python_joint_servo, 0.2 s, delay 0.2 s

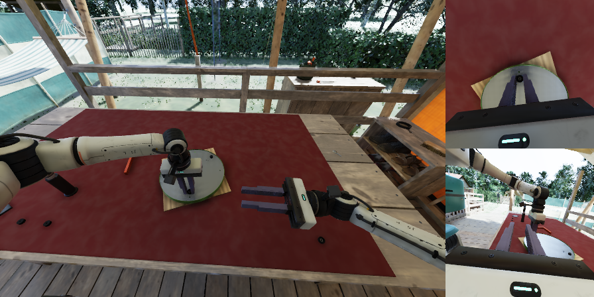R joints 34 57 -66 104 -17 46 -113, 368 -37 200, 0 100 1, 100 0 0, 32. L joints 76 39 -95 98 -102 78 -111, 456 173 57, 0 0 -100, -14 99 0, 19. Torso joints 378. Base. Camera 152 8 592, 72 7 -69, 9 -100 0
right.servo_j([0.597, 0.991, -1.156, 1.824, -0.304, 0.803, -1.977])
right.gripper.move(0.032)
left.servo_j([1.332, 0.675, -1.656, 1.707, -1.788, 1.363, -1.933])
left.gripper.move(0.019)
torso.move(0.378)
base.move(0.000, 0.000, 0.000)

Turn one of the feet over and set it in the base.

left.servo_j([1.313, 0.684, -1.668, 1.746, -1.816, 1.349, -1.897])
left.gripper.move(0.014)
